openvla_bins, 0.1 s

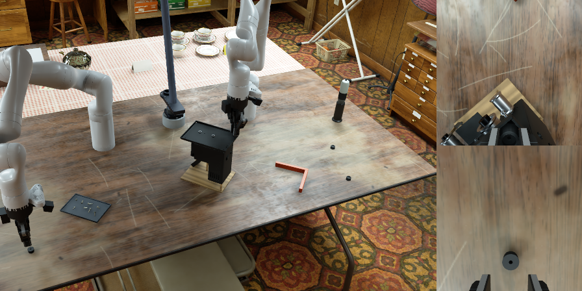R -594 279 1515, -5 81 58, 38 55 -74, 34. L 62 -64 1788, -5 81 58, 41 55 -73, 17. Camera 1211, 5 -81 -58

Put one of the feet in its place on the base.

128 128 128 128 128 128 101 128 128 128 128 128 128 90
